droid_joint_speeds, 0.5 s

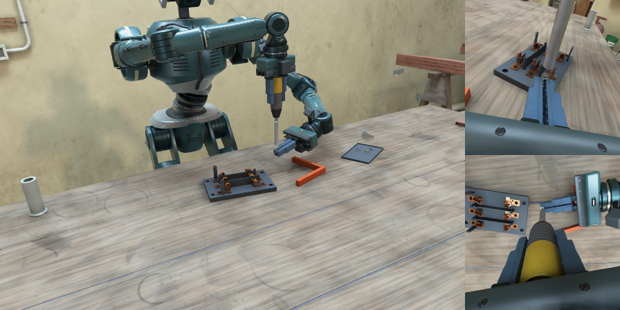R joints 99 -9 -85 63 -83 97 -117, 455 119 247, -1 0 -100, -18 98 0, 35. L joints 20 45 -36 91 -53 54 -88, 451 129 71, 17 -96 -22, -99 -17 0, 3. Torso joints 356. Base. Camera 1364 -434 529, -84 37 -40, 43 90 -6

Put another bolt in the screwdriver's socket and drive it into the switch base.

[-0.02, 0.01, -0.02, 0.02, -0.01, -0.02, 0.00, 0.82, 0.00, 0.00, 0.00, 0.00, 0.00, 0.00, 0.00, 1.00, 0.000, 0.000, 0.000, 0.000]
